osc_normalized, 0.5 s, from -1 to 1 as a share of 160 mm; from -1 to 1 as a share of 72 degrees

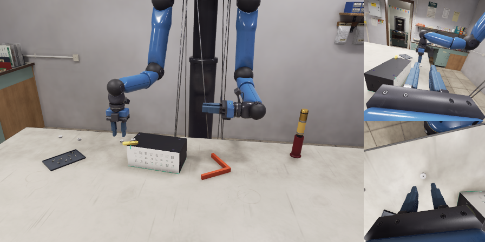R 467 -360 56, 0 0 -100, 0 100 0, 34. L 451 35 202, 0 -100 1, -100 0 0, 27. Base. Camera 1563 54 609, -91 -10 -39, -11 99 1

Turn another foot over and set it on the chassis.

[-0.093, 0.003, -0.108, 0.000, 0.000, 0.000, 0.36, 0.000, 0.000, 0.000, 0.000, 0.000, 0.000, 0.42, 0.000, 0.000, 0.000]
